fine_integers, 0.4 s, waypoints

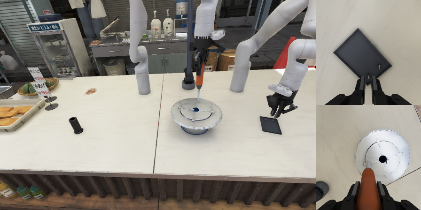R 362 13 291, 0 0 -100, 86 -51 0, 32. L 403 393 61, 0 0 -100, -87 -50 0, 11. Camera 1041 -112 574, -81 -11 -58, -8 99 -8
36162,1302,29109,-27300,-15526,-50,3154,40283,39320,6126,-27212,15681,-67,1101

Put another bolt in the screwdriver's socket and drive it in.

36258,1256,28789,-27294,-15513,-67,2175,40259,39342,6186,-27213,15677,-61,1172
